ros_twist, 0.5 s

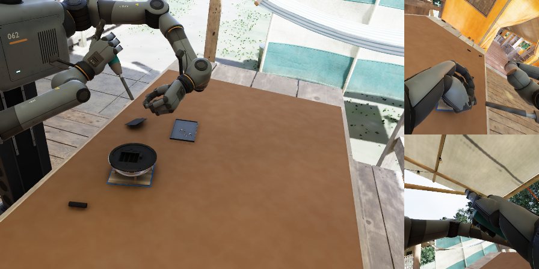R 322 150 1110, -24 97 -1, 63 16 76, 0, tips 72 93 78, 24 41 88, 6 34 80, -12 31 75. L 511 70 977, -77 -49 -41, -59 80 16, 0, tips 17 -38 107, 25 -53 109, 6 -45 65, -13 -42 58. Base. Camera 1068 -659 1478, -36 76 -55, 87 49 10

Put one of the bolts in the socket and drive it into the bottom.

right_twist: {linear: {x: 0.000, y: 0.000, z: 0.000}, angular: {x: 0.00, y: 0.00, z: 0.00}}
right_gripper: {position: 0.000}
right_thumb: {thumb_x: 0.000, thumb_y: 0.000, thumb_z: 0.000}
right_index: {index_x: 0.000, index_y: 0.000, index_z: 0.000}
right_middle: {middle_x: 0.000, middle_y: 0.000, middle_z: 0.000}
right_ring: {ring_x: 0.000, ring_y: 0.000, ring_z: 0.000}
left_twist: {linear: {x: -0.024, y: -0.002, z: -0.015}, angular: {x: 0.00, y: 0.00, z: 0.00}}
left_gripper: {position: 0.000}
left_thumb: {thumb_x: 0.000, thumb_y: 0.000, thumb_z: 0.000}
left_index: {index_x: 0.000, index_y: 0.000, index_z: 0.000}
left_middle: {middle_x: 0.000, middle_y: 0.000, middle_z: 0.000}
left_ring: {ring_x: 0.000, ring_y: 0.000, ring_z: 0.000}
cmd_vel: {linear: {x: 0.000, y: 0.000}, angular: {z: 0.000}}
